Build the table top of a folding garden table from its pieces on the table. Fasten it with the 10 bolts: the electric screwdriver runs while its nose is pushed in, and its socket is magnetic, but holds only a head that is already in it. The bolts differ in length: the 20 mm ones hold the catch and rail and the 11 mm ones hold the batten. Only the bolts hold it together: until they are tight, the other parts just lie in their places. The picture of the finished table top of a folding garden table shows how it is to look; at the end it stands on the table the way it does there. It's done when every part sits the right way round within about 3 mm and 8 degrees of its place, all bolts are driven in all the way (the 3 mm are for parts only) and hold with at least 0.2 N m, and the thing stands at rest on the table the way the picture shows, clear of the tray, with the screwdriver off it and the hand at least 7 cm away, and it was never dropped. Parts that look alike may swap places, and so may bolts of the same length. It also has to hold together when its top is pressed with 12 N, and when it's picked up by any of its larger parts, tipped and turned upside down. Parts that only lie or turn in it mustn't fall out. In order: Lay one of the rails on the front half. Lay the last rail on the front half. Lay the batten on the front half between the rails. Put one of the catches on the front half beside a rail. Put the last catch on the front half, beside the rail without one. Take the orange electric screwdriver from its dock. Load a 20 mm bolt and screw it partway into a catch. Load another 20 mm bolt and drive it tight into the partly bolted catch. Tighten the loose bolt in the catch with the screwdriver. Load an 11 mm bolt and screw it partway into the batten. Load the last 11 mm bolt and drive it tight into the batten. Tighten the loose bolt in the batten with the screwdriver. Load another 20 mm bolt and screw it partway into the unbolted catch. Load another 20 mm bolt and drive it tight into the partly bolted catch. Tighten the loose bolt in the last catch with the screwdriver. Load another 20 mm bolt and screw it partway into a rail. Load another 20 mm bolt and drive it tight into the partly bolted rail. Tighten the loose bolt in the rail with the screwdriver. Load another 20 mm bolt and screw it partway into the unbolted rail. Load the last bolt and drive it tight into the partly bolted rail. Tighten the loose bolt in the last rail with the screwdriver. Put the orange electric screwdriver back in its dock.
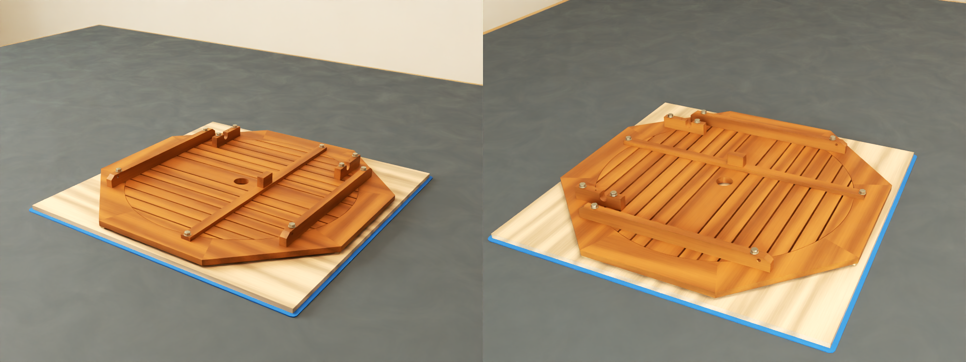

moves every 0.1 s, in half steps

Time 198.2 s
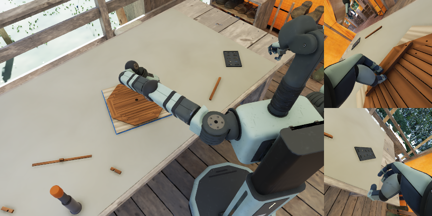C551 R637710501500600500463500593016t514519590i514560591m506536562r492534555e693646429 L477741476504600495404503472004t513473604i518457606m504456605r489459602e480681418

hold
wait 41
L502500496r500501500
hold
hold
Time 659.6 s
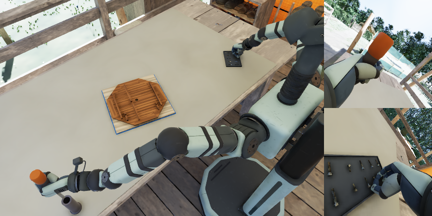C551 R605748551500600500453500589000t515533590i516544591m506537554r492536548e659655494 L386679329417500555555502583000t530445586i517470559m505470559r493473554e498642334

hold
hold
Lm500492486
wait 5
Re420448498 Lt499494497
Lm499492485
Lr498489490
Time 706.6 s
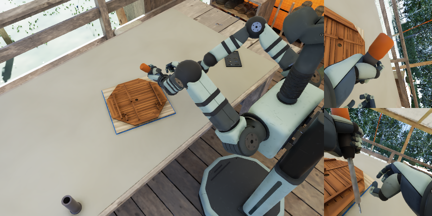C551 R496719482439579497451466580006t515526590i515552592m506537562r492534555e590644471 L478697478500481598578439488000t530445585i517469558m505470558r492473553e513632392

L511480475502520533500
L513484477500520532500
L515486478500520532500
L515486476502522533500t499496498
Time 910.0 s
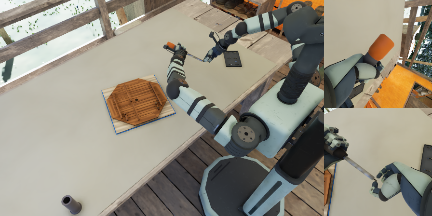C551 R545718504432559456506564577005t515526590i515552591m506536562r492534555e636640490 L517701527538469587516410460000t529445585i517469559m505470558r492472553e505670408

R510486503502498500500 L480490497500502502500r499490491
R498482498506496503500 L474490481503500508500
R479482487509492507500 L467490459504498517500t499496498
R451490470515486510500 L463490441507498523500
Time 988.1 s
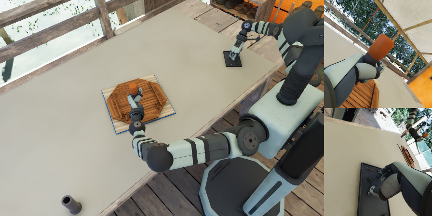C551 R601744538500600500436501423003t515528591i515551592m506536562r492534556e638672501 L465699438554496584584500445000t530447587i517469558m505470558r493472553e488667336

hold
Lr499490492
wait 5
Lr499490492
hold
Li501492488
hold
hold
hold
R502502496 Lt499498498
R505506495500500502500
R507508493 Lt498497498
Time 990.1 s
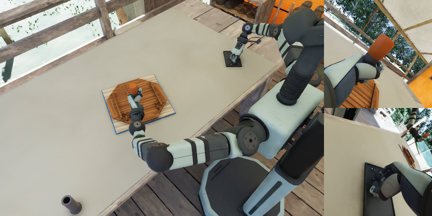C551 R602747537500600500436500423003t515528591i515551592m506536562r492534556e638673501 L465699438554496584584500445000t529446586i517469559m505470558r492472553e488667336

hold
Lt499496498
hold
Lm500491488
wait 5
Li501493488
R501500496
R501502496
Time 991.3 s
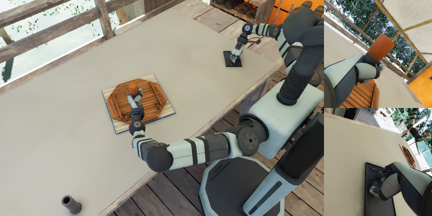C551 R602747537500600500436500423003t515528591i515551592m506536562r492534556e638673501 L465699438554496584584500445000t529446586i516469559m504470558r492473553e488667336

R502504498
R502504498 Lt499496498
R502504498 Li502493488
R502506496 Lm501491489
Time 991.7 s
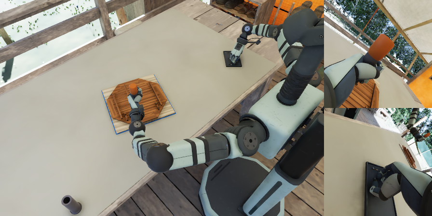C551 R602748537499600500436500423003t515528590i515551591m506536562r492534556e638673501 L465699438554496584584500446000t529446586i517469559m504470558r492473553e488667336

Rt500504500i500497500
R502506498t500506500i501496501
Lt499498499
Ri500496501 Lt500499499
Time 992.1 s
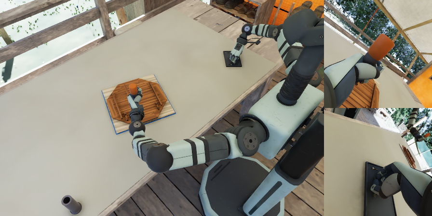C551 R602748537499600500436500423000t515533590i516547591m506536562r492534556e638674501 L465699437554495584584500446000t529446586i517469559m505470558r492473553e488667336

Rt500502501i500496501 Lm500491489
Rt500502500i500496500
R506504499t500500499i500501500 Lt499498499
Rt500502498i500498499m500500498r500500498
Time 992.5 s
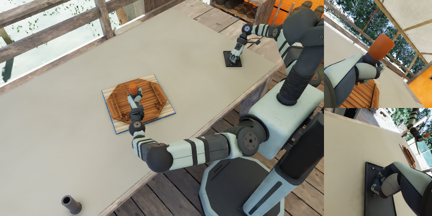C551 R602748537499600500436500423000t515534590i516545591m506536562r492534555e638674501 L465699438554496584584500446000t530446586i517469558m505470558r492473553e488667336

Rm500500497 Lt498498499
R504504497t500503499r500500497
Rm500500497 Lt498497498
Rr500500498 Lt499498499
Rm500500497r500500498 Li501492488m500491489
Ri501497499r500500498
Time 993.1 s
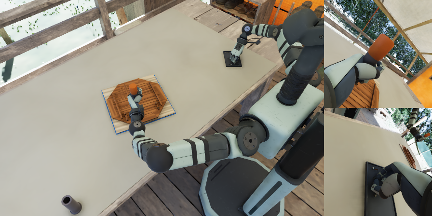C551 R602748537499600500436500423000t515534590i516545591m506536557r492534552e638673501 L465699438554496584584500445000t529447586i517469558m505470558r492473553e488667336

Rm500500498r500500498
Rm500501498r500501498
hold
Rr500501499
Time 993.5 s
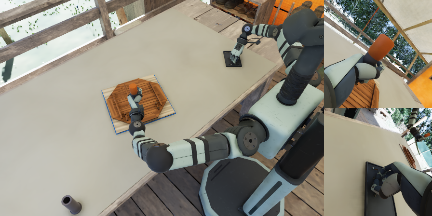C551 R602748537499600500436500423000t514534590i516545591m506537555r492535549e638673501 L465699438554496584584500445000t529447586i517469558m505470558r492473553e488667336

Rt501503498r500501499 Lt499497498
hold
R504502499t501502499i500498500
R504498497 Lt499497498
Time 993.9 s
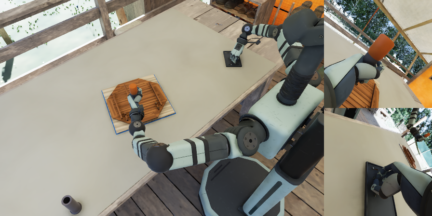C551 R602748537499600500436500423000t515533590i516545591m506537554r492536548e638674501 L465699438554496584584500446000t529446586i517469558m505470558r492473553e488667336

R502492496i499499500m500500501r500499501
R502482496t500501500i499500500m500499502r500499502
R502474498m500499503r500499503 Lt499496498
R502472498i500499500
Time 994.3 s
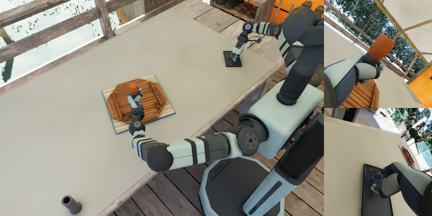C551 R602745537500600500436500423000t515534590i516545592m506537556r492535550e638671501 L465699438554496584584500445000t529446586i517469558m505470558r492473553e488667336

R500478498i500499499m499500502
Rr500500501
hold
Rm500500501
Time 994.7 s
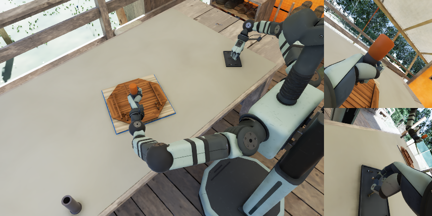C551 R602743537500600500436500423000t515534590i516545591m505536558r492535552e639670500 L465699438554496584584500446000t529446586i517469559m505470558r492473553e488667336

Lt498496497
R502498496
hold
hold
hold
Lt499496498
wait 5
Lt499495497
hold
hold
hold
Lt498495497m500491490
hold
hold
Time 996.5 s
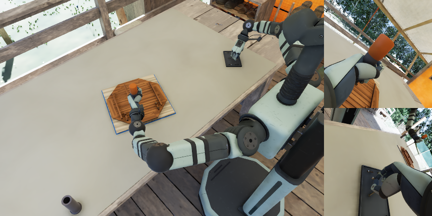C551 R602742537500600500436500423000t515534590i516545591m505536559r492535552e639669500 L465699438554496584584500445000t529445586i517469559m505470558r492473553e488667336

hold
Ri500498500
hold
Lm500491489
Lt498495496
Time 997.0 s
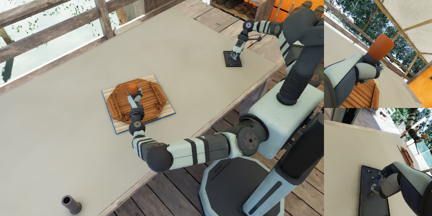C551 R602742537500600500436500423000t515533590i516545592m505536559r492535552e639669500 L465699438554496584584500445000t529445586i517469559m504470558r492473553e488667336

Ri500498499
hold
hold
Lt499496497
hold
hold
hold
hold
Lt499496498
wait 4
Li502493488
hold
hold
Lt499499499
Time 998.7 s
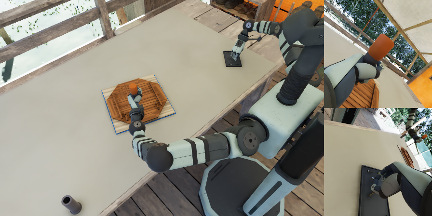C551 R602742537500600500436500423000t515533591i516544592m505536559r492535552e639669500 L465699438554496584584500445000t529446586i517469559m504470558r492473553e488667336

Lt499500500
hold
hold
hold
hold
Li501493488
hold
hold
hold
Lr500490492
Lt499498499
Lt499497499
hold
Lt499497498m501491488
Lt499498498
Lt499498499
hold
Lt499498499
Lt499497498m500491489
Lr499490493
hold
Lt499497498
Lt499496498i501492488
Lm500491489
hold
Lr499490492
hold
hold
Lt498496497
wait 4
Lt499496498
hold
hold
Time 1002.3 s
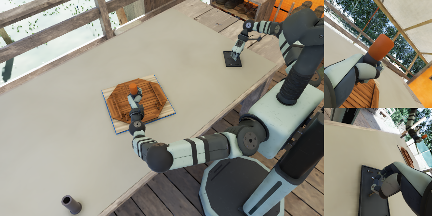C551 R602742537500600500436500423000t515533591i516544592m505536559r492535552e639669500 L465699438554496584584500445000t529445586i516469559m505470558r492472553e488667336

R502494498 L502492498
R502484498 L504482499
R493474489500502500500 L516476502502504502500
R481466477500506500500 L533476506507510507500t499495497
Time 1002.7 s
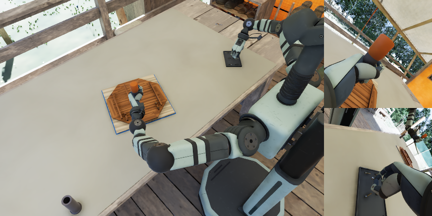C551 R602740536500600500435500424000t515533591i516544592m505536559r492535552e639667500 L466697438555495583583501445000t529445586i516469559m505470558r492472553e489666335

R462462463500510500500 L555476509513514510500
R448462451500514500500 L571472513517518510500
R439462442500516500500 L583470517521522513500
R437462439498516500500 L589470515522524515500
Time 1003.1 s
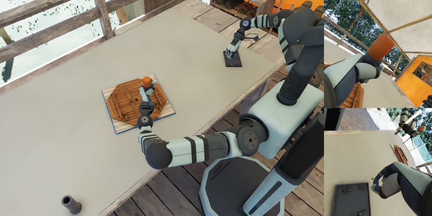C551 R589731525500600500427500431000t515533591i516544592m505536559r492535552e630651495 L483690441568490573573517434000t529445586i516469559m505470558r492472553e488666338

R437462439494516499500 L591470516522526515500
R437462443488514496500 L593468516522526515500
R440466450484512496500 L596466518522524515500
R449472459480510495500 L594466520520524515500
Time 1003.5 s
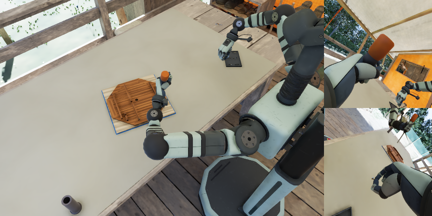C551 R577724515502600493421497438000t515533591i516544592m505536559r492535552e623642488 L501685444580487559560533427000t529445586i516469559m505470558r492472553e486666346

R454474464478508495500 L594466520522526515500
R458476468476508495500 L596468518522526515500t498495496
R462478469476506495500 L595468516522524515500e498510548
R466478469476506495500 L595466514522524515500
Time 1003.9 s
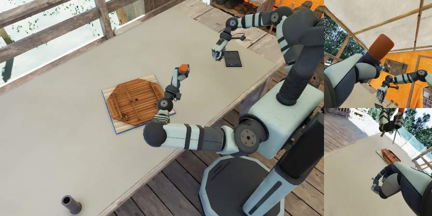C551 R566719506506596474417490445000t515533591i516544592m505536559r492535552e623645490 L524677448591487539539553425000t529445585i516469558m505470558r492472553e485667357

R468480470476506495500 L593468514522524515500
R471484472476504495500 L595466516522526517500e503504559
R473488476476504495500 L595466516522526515500
R475486477476504495500 L595464516522524515500t499496498i502493488m499491490
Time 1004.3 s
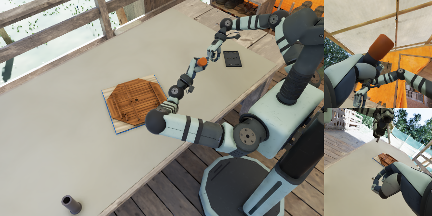C551 R559715500509590457415484450000t515533591i516544592m505536559r492535552e624652494 L544670451598493519519569430000t529445585i516469558m505470558r492472553e486667370

R477486477476504495500 L594466518520522515500
R477486477476502495500 L590466518520522515500t499497498
R475488477476502495500 L579472514519520512500t499499499
R475488479476504495500 L563478508517518510500t499500500m500491489
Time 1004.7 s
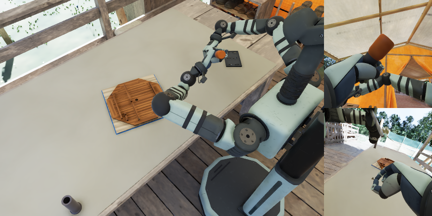C551 R555712496511582443414480454000t515533591i516544592m505536559r492535552e624661497 L561665454600500504503579438000t529446586i517469559m504470558r492472553e492663385

R475488479476504495500 L546482504511512507500t500499500
R475488477476502495500 L530486502507506505500m501491489
R475488477476502495500 L516492500503504504500
R477488477476502495500
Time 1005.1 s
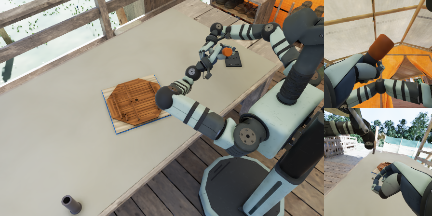C551 R548709491513568428412475460000t515533591i516544592m505536559r492535552e622670499 L568662455600504497495582443000t530447587i517469558m505470558r492472553e495662391

R477488479476502495500
R477488479478504495500 Lt499498499
R480490481482504496500
R488492484488502498500
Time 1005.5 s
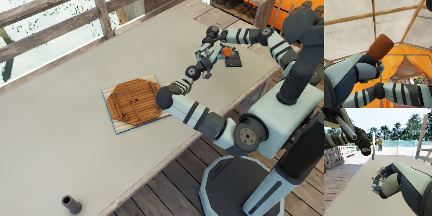C551 R544707487514556418410473466000t515533591i516544592m505536559r492535552e620677499 L568663455600504497495582443000t530447587i517469558m505470558r492472553e495662391

R493494489494500499500
Li501492488
hold
R502500496500500500500
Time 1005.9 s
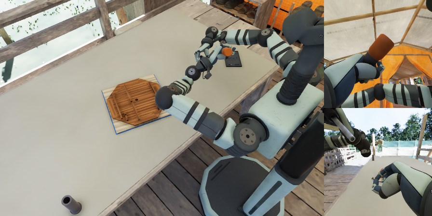C551 R543706487514555418410473467000t515533591i516544592m505536559r492535552e619678499 L568663455600504497495582443000t530447587i517469558m505470558r492472553e495662391

L502498498
Lr498490492
Lt499498498
Rt499502499 Lt498497498
L501498496502500502500
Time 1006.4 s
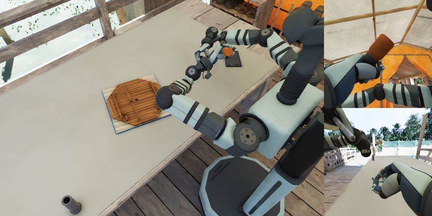C551 R543706487514555417410473467000t515533591i516544592m505536559r492535552e619678499 L568663455600504497495582443000t530446586i517469558m505470558r491473552e495662391

hold
Lt499497498r500490492
Lt500498499
L500498498500500500500t500499499
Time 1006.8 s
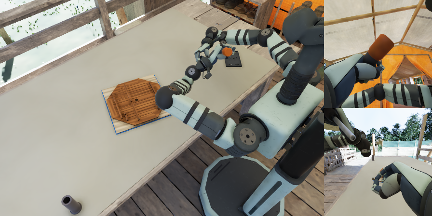C551 R543706487514555417410473467000t514534590i516544592m505536559r492535552e619678499 L568663455600504498495582444000t529446586i517469558m505470558r492473552e495661391

hold
R500498498 L502498496r499490493
Rt501501500 Lt499498499
hold
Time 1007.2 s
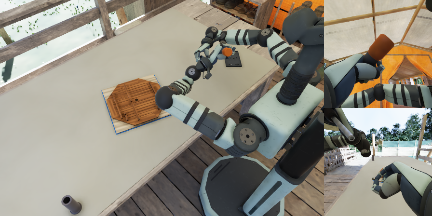C551 R543706487514555417410473467000t514534590i516544592m505536559r492535552e619678499 L568663455600504498496582444000t530447586i517469558m505470558r492472553e495662391

hold
Rt500502499 Lt499497499m500491489
hold
Lt498497499
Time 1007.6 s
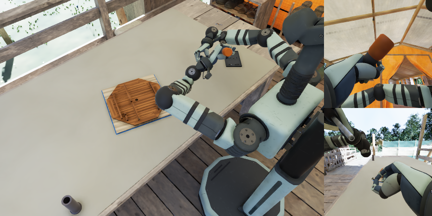C551 R543706487514555417410473467000t514534591i516544592m505536559r492535552e619678499 L568663455600504498495582444000t530446586i517469558m505470558r492472553e495662391

hold
hold
Lt500498499
Lt500499499r500490492
hold
hold
Lt499498499
hold
Lt499497498
hold
hold
Lt499498499
Lt499499500
Lr499490492
hold
hold
hold
Lt499498499
hold
hold
Lr499490493
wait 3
Lt499498498i501492489
Lt499497498
hold
hold
Lr499490492
Lt499497498
hold
hold
Lt498496498
hold
hold
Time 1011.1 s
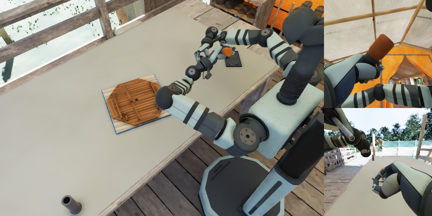C551 R543706487514555417410473467000t514534591i516544592m505536559r492535552e619678499 L568663455600504498495582444000t529445586i516469559m505470558r492472552e495662391

L502502498499498504500
L504508499499498508500
L504520497498496512500
L507530495498494518500i501493488
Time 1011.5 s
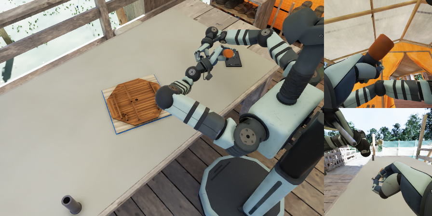C551 R543706487514555417410473467000t514534591i516544592m505536559r492535552e619678499 L569665455600508499493582443000t529446586i516469559m505470558r492472552e495660391

L509542495497492526500
L511550495496490530500
R502498496 L513556494494490531500
L515556494494488533500
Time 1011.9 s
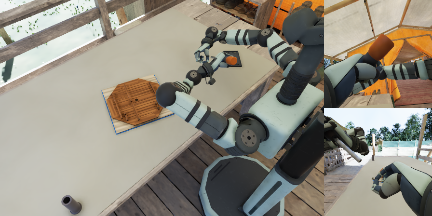C551 R543706487514555417410473467000t514534591i516544592m505536559r492535552e619678499 L571678455595531506480576438000t529446586i516469559m505470558r492472552e496654388

L515554496494490531500
L512548498494490528500
L503540506497492522500
L494530515498496514500t499496497
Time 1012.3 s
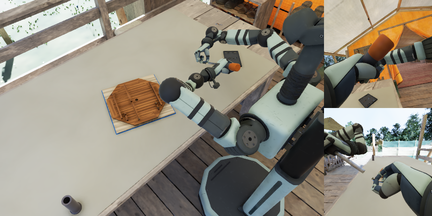C551 R543706487514555417410473467000t514534591i516544592m505536559r492535552e619678499 L573689456587547511471569434000t529446586i516469559m505470558r492472552e499648388

L490520519i502493488
L492512515499500504500
L495504505t499497498
Lt500499500
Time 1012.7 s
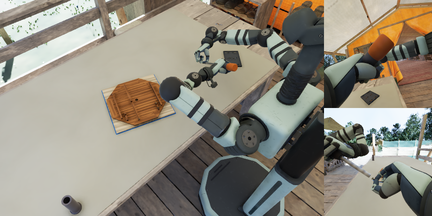C551 R543706487514555417410473467000t514534591i516544592m505536559r492535552e619678499 L571692459587549511470569434000t529445585i517469559m505470558r492472552e500650391

hold
Lt500499500
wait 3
L502498498
hold
L500498498
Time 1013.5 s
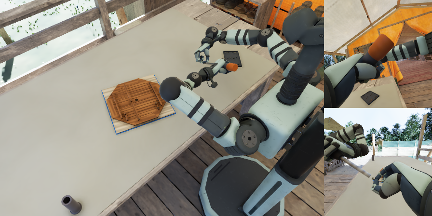C551 R543706487514555417410473467000t514534591i516544592m505536559r492535552e619678499 L571692459587549511470569434000t530447586i517469559m505470558r492472552e500650391

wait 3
Li501492488
hold
Lr500490492
hold
Lt499498499
hold
Rt501502499 Lt498498498
Lt498497498
Lt499498499
